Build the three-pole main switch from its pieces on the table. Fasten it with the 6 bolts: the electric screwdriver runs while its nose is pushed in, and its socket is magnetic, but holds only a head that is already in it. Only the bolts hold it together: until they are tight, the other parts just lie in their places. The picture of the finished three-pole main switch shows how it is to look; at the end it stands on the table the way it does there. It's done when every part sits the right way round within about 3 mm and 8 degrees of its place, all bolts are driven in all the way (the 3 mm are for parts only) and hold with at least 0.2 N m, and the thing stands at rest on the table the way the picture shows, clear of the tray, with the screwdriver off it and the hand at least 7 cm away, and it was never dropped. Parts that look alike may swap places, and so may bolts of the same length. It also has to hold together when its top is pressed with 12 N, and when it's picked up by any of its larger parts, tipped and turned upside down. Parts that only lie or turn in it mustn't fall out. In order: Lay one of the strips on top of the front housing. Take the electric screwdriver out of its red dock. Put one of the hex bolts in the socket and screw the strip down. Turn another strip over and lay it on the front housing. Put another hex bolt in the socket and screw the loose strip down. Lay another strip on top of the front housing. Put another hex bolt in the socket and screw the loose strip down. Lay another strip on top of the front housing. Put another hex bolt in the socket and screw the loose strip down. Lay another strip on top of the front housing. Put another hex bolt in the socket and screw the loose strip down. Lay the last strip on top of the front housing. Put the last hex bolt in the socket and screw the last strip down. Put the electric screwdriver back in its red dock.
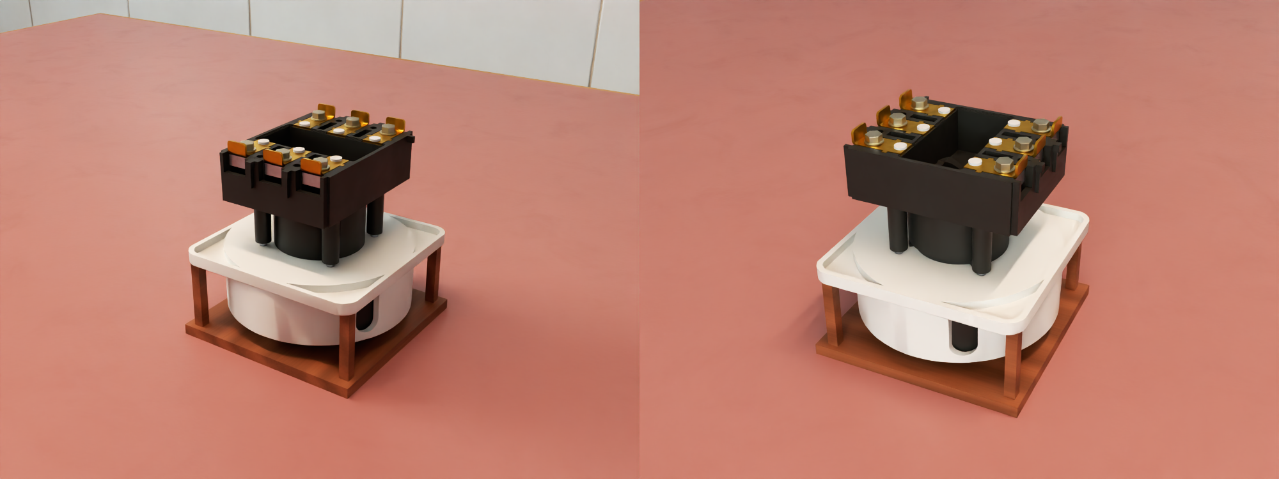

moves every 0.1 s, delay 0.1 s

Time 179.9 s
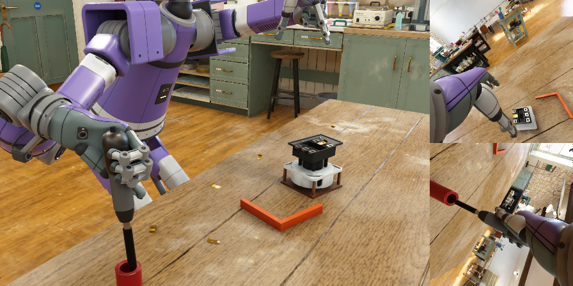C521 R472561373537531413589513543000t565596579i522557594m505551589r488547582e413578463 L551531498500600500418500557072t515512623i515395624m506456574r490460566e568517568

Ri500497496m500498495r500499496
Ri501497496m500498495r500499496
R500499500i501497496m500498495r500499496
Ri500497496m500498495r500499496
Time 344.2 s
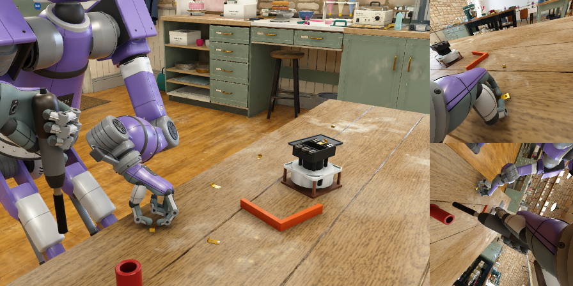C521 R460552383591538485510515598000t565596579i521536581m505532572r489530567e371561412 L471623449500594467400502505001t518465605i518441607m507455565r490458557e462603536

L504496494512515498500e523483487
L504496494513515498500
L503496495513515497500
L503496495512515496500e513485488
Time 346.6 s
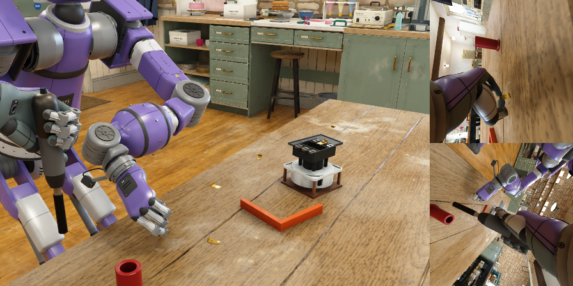C521 R460552383591538485510515598000t565596579i521536581m505532572r489530567e371561412 L479617439570571511483501599001t518465605i518441607m507455565r490458557e485575518

L502501498501515487500
L501501498500515488500
L502501499499515489500
L502501500499513490500
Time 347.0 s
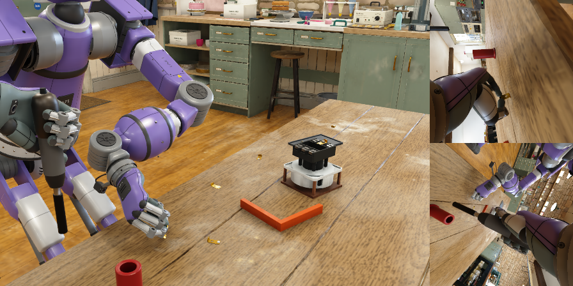C521 R460552383591538485510515598000t565596579i521536581m505532572r489530567e371561412 L480617437583556495506500600001t518465605i518441607m507455565r490458557e487576521

L502502500499509492500
L501502499499506495500
L501503499
L501503500
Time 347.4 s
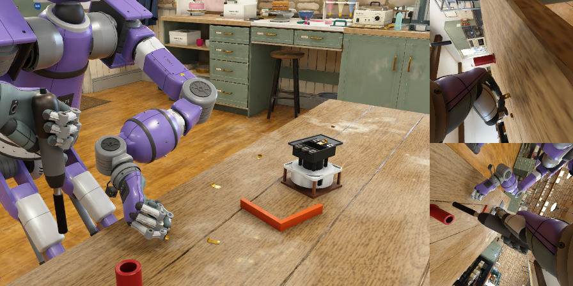C521 R460552383591538485510515598000t565596579i521536581m505532572r489530567e371561412 L481618436587547484518500598001t518465605i518441607m507455565r490458557e490575524

L499503501
L499503501
L497502500
L496503500
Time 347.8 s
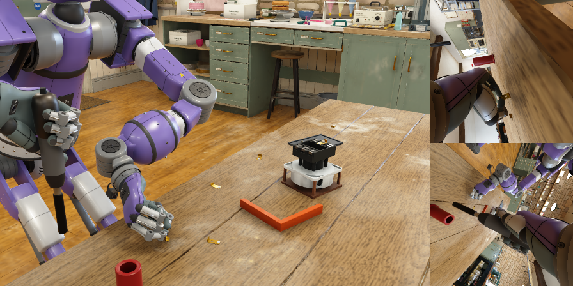C521 R460552383591538485510515598000t565596579i521536581m505532572r489530567e371561412 L481618437587547484518501598001t518464605i518441607m507455565r490458557e490576524

L496503501t500497499
L496502501
L496502501
L496502501
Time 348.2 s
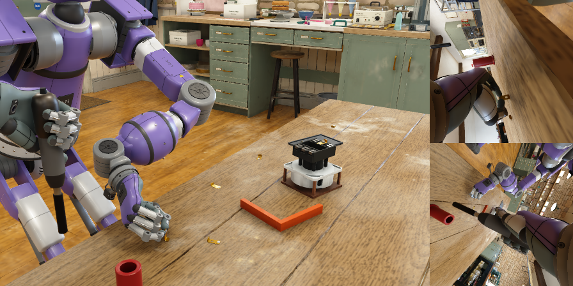C521 R460552383591538485510515598000t565596579i521536581m505532572r489530567e371561412 L480619437587547484518501598001t518465606i518441607m507455565r490458557e489576524

hold
Lt500498499
Lt500499500i500501500
Lt500501500i500499500
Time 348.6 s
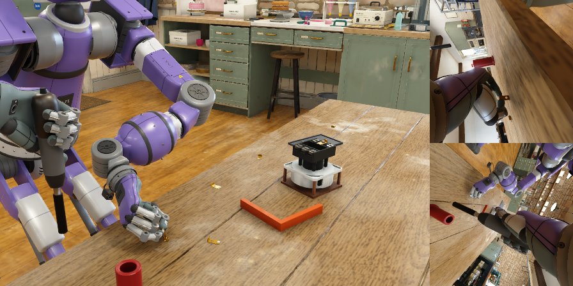C521 R460552383591538485510515598000t565596579i521536581m505532572r489530567e371561412 L479619437587547484518501598001t517465606i518441607m507455565r490458557e489577524

Lt500502500i500498500
Lt500503500i500497500
Lt500503500i499497500
Lt500507501i499494500m500501504r500501503
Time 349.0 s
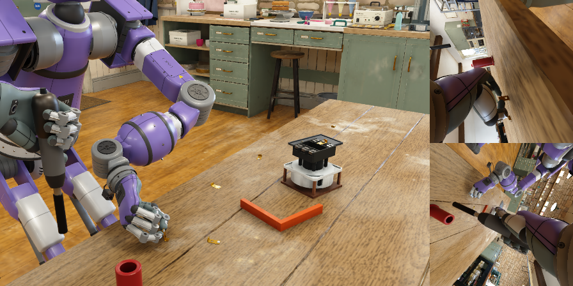C521 R460552383591538485510515598000t565596579i521536581m505532572r489530567e371561412 L479619437587547484518501598005t517467606i518439607m507455565r490458557e489577524

Lt500506502m500500506r500501505
Lt500504500m500500506r500502506
Li500498501m500500505r500501505
hold
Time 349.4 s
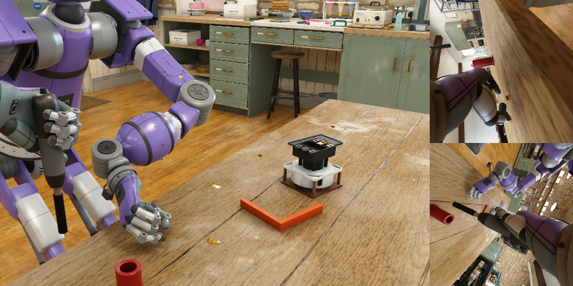C521 R460552383591538485510515598000t565596579i521536581m505532572r489530567e371561412 L479619437587547484518501598014t517473606i517433607m507456571r490460563e489577524

Lr500500502
Lm500500501
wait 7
L499497501501500500500
L495488503
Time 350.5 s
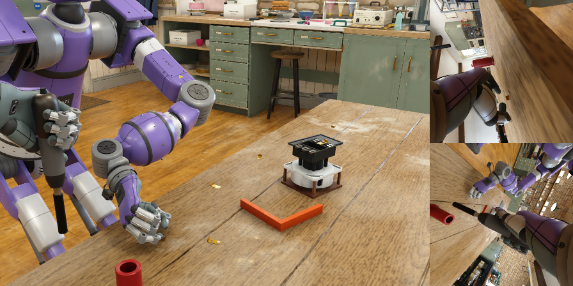C521 R460552383591538485510515598000t565596579i521536581m505532572r489530567e371561412 L479619437587547484518500598014t517473606i517432608m507456574r490460566e489577524

L489477506
L482468511500499501500e503490495
L480467513500498504500
L485475510502496510500
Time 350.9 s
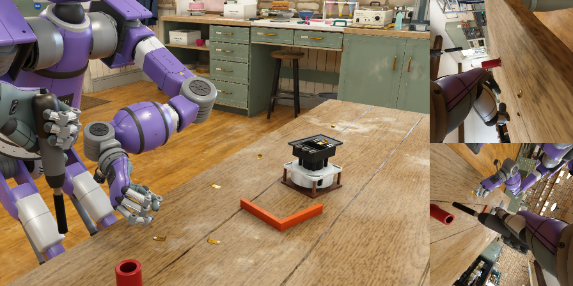C521 R460552383592538485510515598000t565596579i521536581m505532572r489530567e371561412 L473609440586549484518500598014t517473606i517432608m507456574r490460566e490574523

L491484506503493515500t500496501i500505500
L495488504502492517500
L496490503501492518500t500496500i500505500
L497492503501491517500i501504500
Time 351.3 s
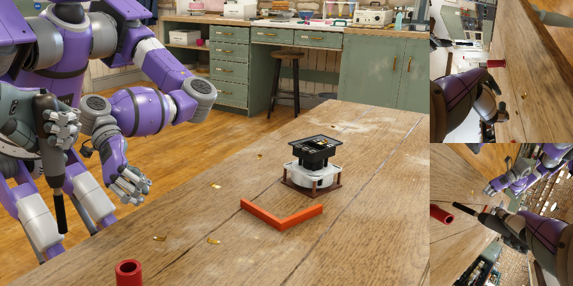C521 R460552383591538485510515598000t565596579i521536581m505532572r489530567e371561412 L469602443574567493509500600009t517470607i518436608m507456574r490460566e489574522

L497493503501491517500t500498500e498502499
L498493502500491517500t500498500i500502500
L499493502499490516500t500499500
L499494502499489516500t500499499i500503499m500500499r500500499
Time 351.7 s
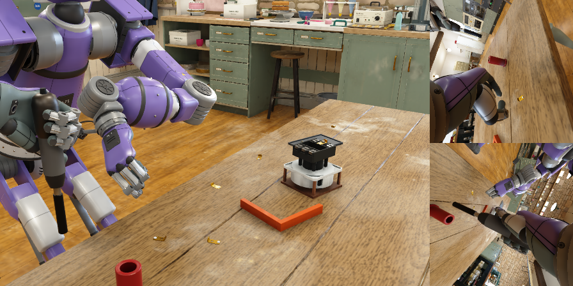C521 R460552383591538485510515598000t565596579i521536581m505532572r489530567e371561412 L467600444555583502495501600004t517467607i518440608m507456574r490460566e488575522

L499495502498489516500t501498498i501504498m500500497r500500497
L500495503497489515500t500499500i500500499m500500501r500500501
L499495503497488514500i500498501
L499495503497486513500r500500502
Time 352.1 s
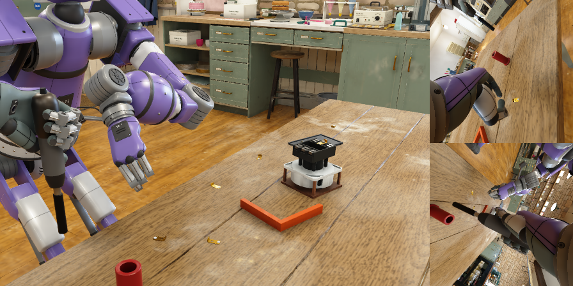C521 R460552383591538485510515598000t565596579i521536581m505532572r489530567e371561412 L466598446534594507478501598002t518466606i518442607m507456573r490460565e486578523

L499497503496486512500e501499501
L499497503495485511500e509491501
L500497503496484510500e511487500
L500497503496483509500e509487498
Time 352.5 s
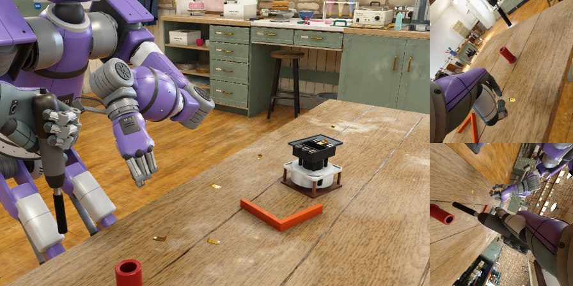C521 R460552383591538485510515598000t565596579i521536581m505532572r489530567e371561412 L465597447515599506458501591003t518466606i518440608m507456575r490460566e487578523

L500498502496482507500e508486497
L500499502496482505500e507486496
L501500502497482504500e505485494
L501500501497481503500e504484492
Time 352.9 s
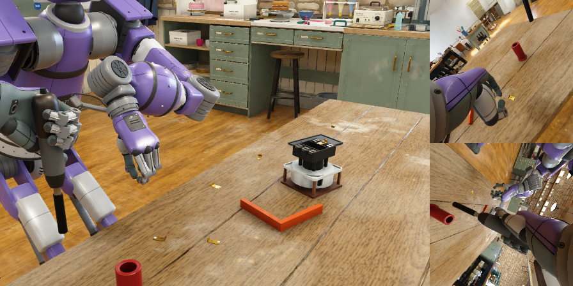C521 R460552383591538485510515598000t565596579i521536581m505532572r489530567e371561412 L464596448504600502436501577003t518466606i518440608m507456575r490460566e490573522

L501501500498481502500e502483490
L501502500499481502500e500483489
L502503500499481501500e499483488
L503504499499481500500e498483488
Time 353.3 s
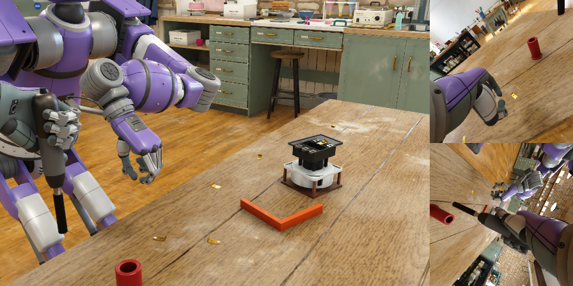C521 R460552383591538485510515598000t565596579i521536581m505532572r489530567e371561412 L465597448501600500417500555003t518466606i518440608m507456575r490460566e491566518

L504506498499481500500e497483487
L505507498500481500500e496484488
L508510497500480500500e494486488
L511515494500481500500e493491490
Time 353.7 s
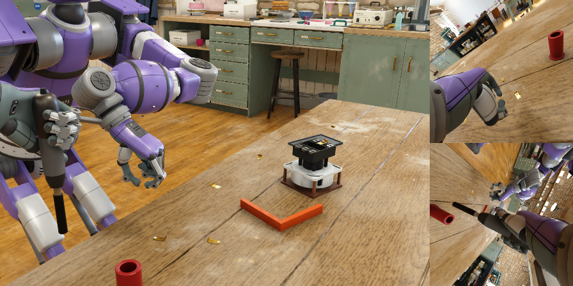C521 R460552383591538485510515598000t565596579i521536581m505532572r489530567e371561412 L467600447501600500404501529003t518466606i518440608m507456575r490460566e490559513

L516522490500484500500e493497492
L521529487500492500500
L523531487
L517525491
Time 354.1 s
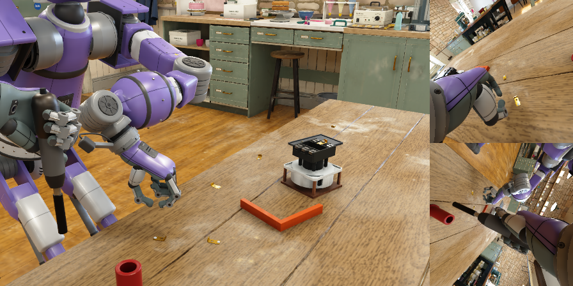C521 R460552383591538485510515598000t565596579i521536581m505532572r489530567e371561412 L474611443500600501401500511003t518466606i518440608m507456575r490460566e487558510

L510516495
L503507498
L501502499
hold
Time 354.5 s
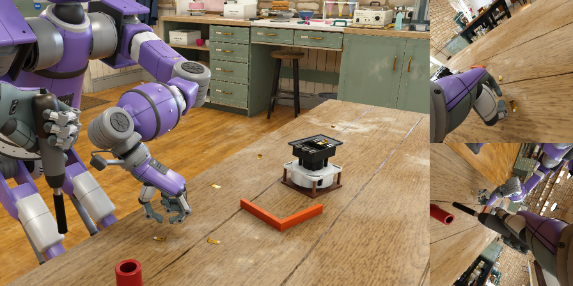C521 R460552383591538485510515598000t565596579i521536581m505532572r489530567e371561412 L478616441500600500401500511003t518466606i518440608m507456575r490460566e486561510

hold
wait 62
L500502500
L499507498500501500500
L498512496500502500500
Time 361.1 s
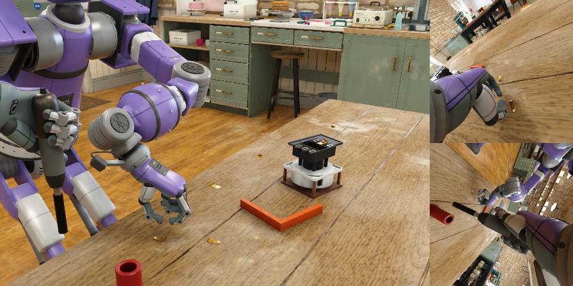C521 R460552383591538485510515598000t565596579i521536581m505532572r489530567e371561412 L478617440501600500401501512003t518466606i518440608m507456575r490460566e486561510

L499514495500503500500
L500514496
L500512497499501500500
L500509499499501500500
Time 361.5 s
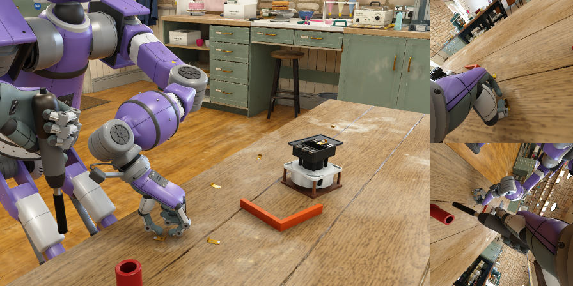C521 R460552383591538485510515598000t565596579i521536581m505532572r489530567e371561412 L478623439501600500401500515003t518466606i518440608m507456575r490460566e484563510

L500506500
L501504501500500500500
hold
L500502501
hold
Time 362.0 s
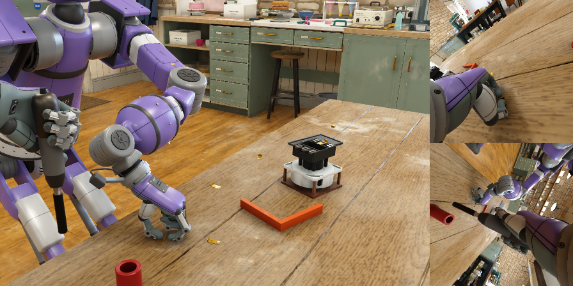C521 R460552383591538485510515598000t565596579i521536581m505532572r489530567e371561412 L478625438500600499401501515002t518465606i519440608m507456575r490460566e484565510

Li499500500
Lt500501501
hold
L501502500
hold
L500503500
Lt500501502
hold
Lt500499501i500502500
Lt500499500i500501499m500500499
Lt501497499i501503499m500500497r500500497
Lt501496499i501504499
Lt501497499m500500497r500500497
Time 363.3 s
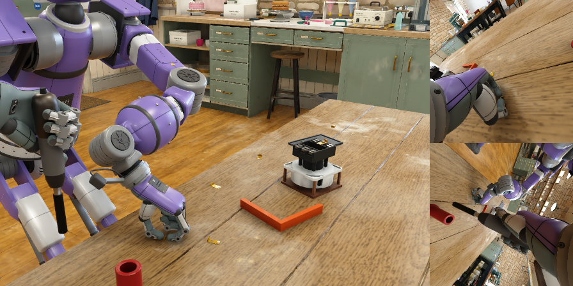C521 R460552383591538485510515598000t565596579i521536581m505532572r489530567e371561412 L478625438500600499401500515000t518463605i519442607m507456573r490460565e484565510

Li500502499m500500497r500500497
Li500501500m500500497r500500497
Lt500499500i500501500m500500497r500500497
Li500501500m500500497r500499497
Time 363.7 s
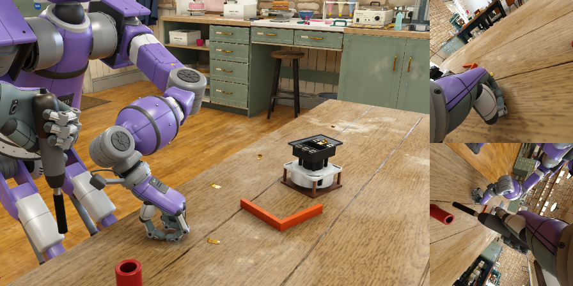C521 R460552383591538485510515598000t565596579i521536581m505532572r489530567e371561412 L478625438501600500401501515000t518461604i519445605m507456569r490460561e484565510

Lt500498500i500502500m500500497
Lm500500497r500499498
Lm500500497r500499498
Li500502500m500499498
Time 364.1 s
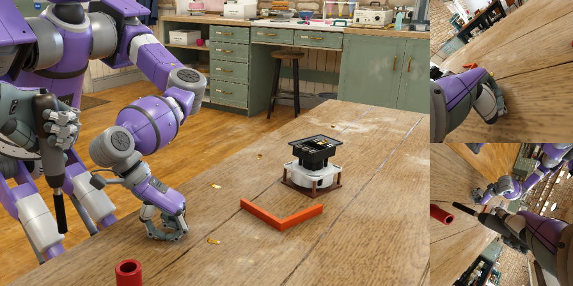C521 R460552383591538485510515598000t565596579i521536581m505532572r489530567e371561412 L478625438501600500401501515000t518460604i519446606m507456565r490458558e484565510

Lm500499498r500499499
Lr500499499
Lt500498500
L500501501
L501495502
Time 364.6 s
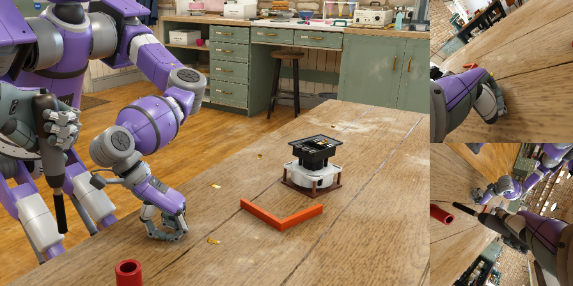C521 R460552383591538485510515598000t565596579i521536581m505532572r489530567e371561412 L478625438501600499401501515000t518460604i519446606m507455562r490457556e484565510

L504488503i500503500
L511481507500498499500t500498499i500503499
L518478512501496499500
L526476517501494498500t501497499i501503498
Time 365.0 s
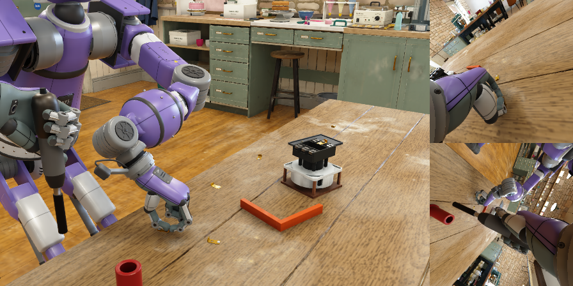C521 R460552383592538485510515598000t565596579i521536581m505532572r489530567e371561412 L481620441501600500401501513000t518460605i519447607m507455562r490457556e486563512

L531476520500492497500
L536476524500490497500e521486518
L537478525501489497500t500497499
L538478526502489496500e520480517
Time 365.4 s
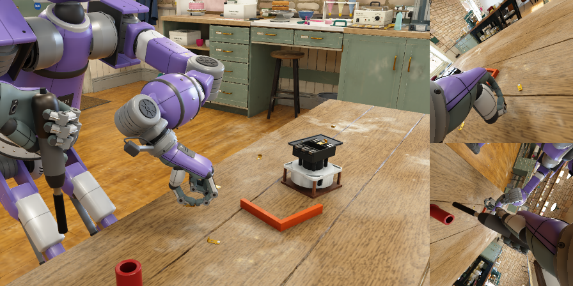C521 R460552383592538485510515598000t565596579i521536581m505532572r489530567e371561412 L495609450505600500400505501000t518459605i520447607m507455562r490457556e495558518

L537481525502489496500e519471515
L539481525501489497500i500504498e518469517
L540481526501489497500
L540483527502490497500e513475518
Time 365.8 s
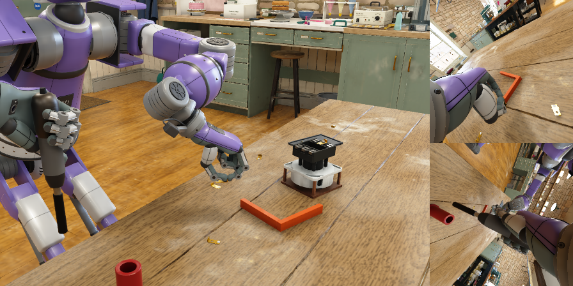C521 R460552383592538485510515598000t565596579i521536581m505532572r489530567e371561412 L511601461510599503402510485000t518459605i519447607m507455562r490457556e503548526

L539485526502490497500e511468516
L541485526502489496500t501496498
L542487527502489496500e508487516
L542489527502489497500
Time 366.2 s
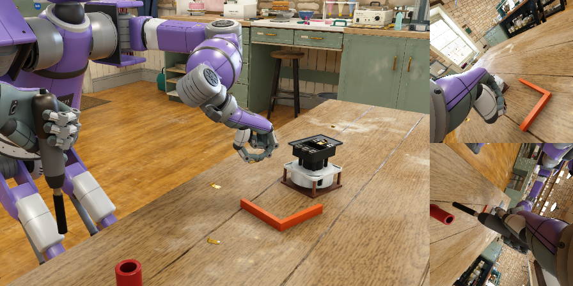C521 R460552383592538485510515598000t565596579i521536581m505532572r489530567e371561412 L529594473514599508406516470000t518459605i519447607m507455562r490457556e508538534

L543490527503489497500
L542491527503488497500
L542492527503488496500e503495509
L542494528502488496500
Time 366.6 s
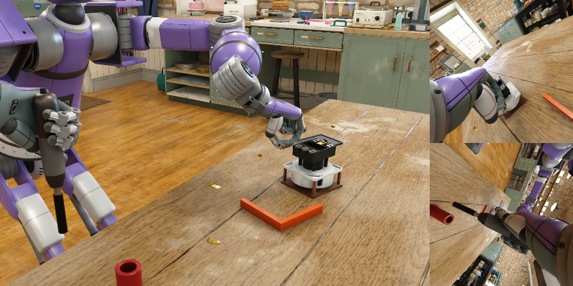C521 R460552383591538485510515598000t565596579i521536581m505532572r489530567e371561412 L547590484516598514413521455000t518459605i519447607m507455562r490457556e510535540

L543496528503488496500
L542499527503488497500
L541502525503488497500e497504493
L534506520503490497500
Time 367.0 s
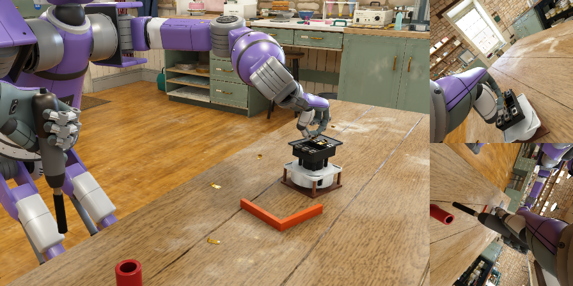C521 R460552383591538485510515598000t565596579i521536581m505532572r489530567e371561412 L565589497517596521423526441000t518459605i519447607m507455562r490457556e511536541

L526508516503492497500
L515512510
L507512504
L502507501
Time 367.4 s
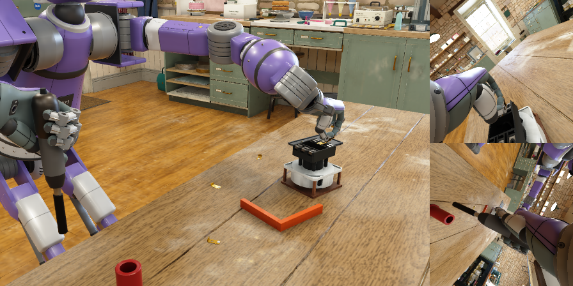C521 R460552383591538485510515598000t565596579i521536581m505532572r489530567e371561412 L575593503517595526430530435000t518459605i519447607m507455562r490457556e509539537

hold
hold
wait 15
Lt501497499
hold
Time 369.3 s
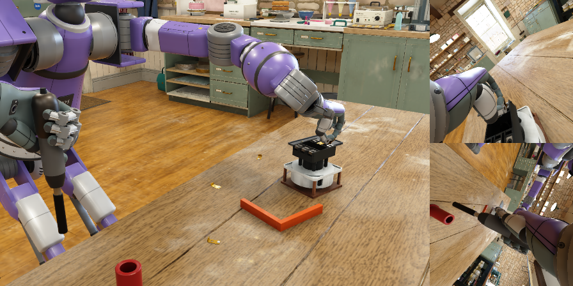C521 R460552383591538485510515598000t565596579i521536581m505532572r489530567e371561412 L575594503518595526430531436000t518459605i519447607m507455562r490457556e509540537

hold
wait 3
L500501500
L500503500499503500500
L500504500499505500500
